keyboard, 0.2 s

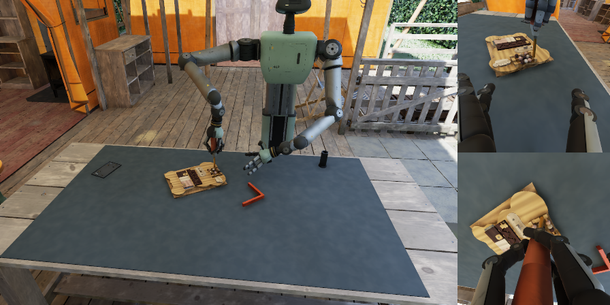R -94 840 1420, -15 98 -12, 99 15 -4, 26, tips 0 -14 144, 23 -7 144, 0 30 147, -23 -2 145. L 100 901 1401, -90 42 10, 12 0 99, 126, tips 0 76 145, 23 -102 130, 0 -74 147, -23 -102 129. Base. Camera 987, 0 52 86, 100 0 0

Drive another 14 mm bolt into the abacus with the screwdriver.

R> f1 x14
